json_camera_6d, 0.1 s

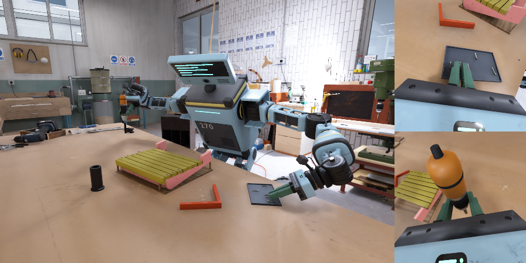R -396 -101 1213, -18 73 -66, -98 -5 20, 35. L 256 213 754, -84 45 31, 23 -22 95, 6. Base. Camera 1153, 0 -98 -22
{"right": {"position": [-0.396, -0.101, 1.213], "rotation": [-0.114, -0.684, -0.720, -0.978, -0.051, 0.204], "gripper": 0.035}, "left": {"position": [0.256, 0.213, 0.754], "rotation": [-0.494, -0.866, -0.081, 0.229, -0.219, 0.948], "gripper": 0.006}, "base": [0.000, 0.000, 0.000]}

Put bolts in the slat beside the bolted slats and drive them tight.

{"right": {"position": [-0.396, -0.102, 1.213], "rotation": [-0.114, -0.685, -0.719, -0.978, -0.051, 0.204], "gripper": 0.000}, "left": {"position": [0.251, 0.187, 0.750], "rotation": [-0.511, -0.858, -0.054, 0.241, -0.204, 0.949], "gripper": 0.000}, "base": [0.000, 0.000, 0.000]}
